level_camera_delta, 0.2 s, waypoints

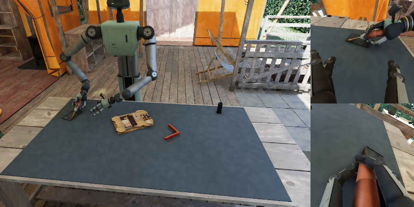R -689 939 1482, -14 49 -86, -92 -40 -8, 26, tips 0 -14 144, 23 -8 143, 0 29 147, -23 -1 146. L -515 901 1442, -90 42 8, 9 0 100, 126, tips 0 76 145, 23 -102 130, 0 -74 147, -23 -102 129. Base. Camera 987, 0 52 86, 100 0 0

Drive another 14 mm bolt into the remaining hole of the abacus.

R499502499506485530485t500523488i500499500m500468488r500497499 L500500500t500500500i500499498 B500500500
